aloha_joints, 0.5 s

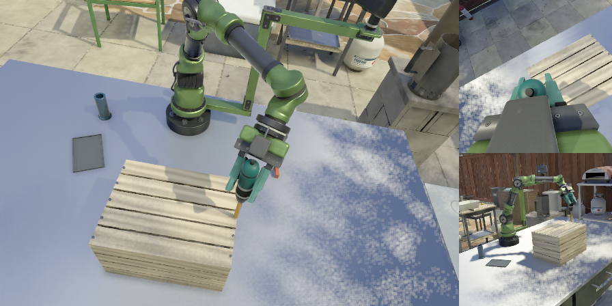R joints -17 21 29 77 -76 80 53, 495 213 337, 66 -24 -71, -34 -94 0, 39. Camera 820 168 840, -64 1 -77, -13 98 12
[-0.288, 0.368, 0.498, 1.350, -1.331, 1.403, 0.918, 0.41]

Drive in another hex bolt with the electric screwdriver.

[-0.287, 0.369, 0.498, 1.364, -1.331, 1.391, 0.936, 0.31]
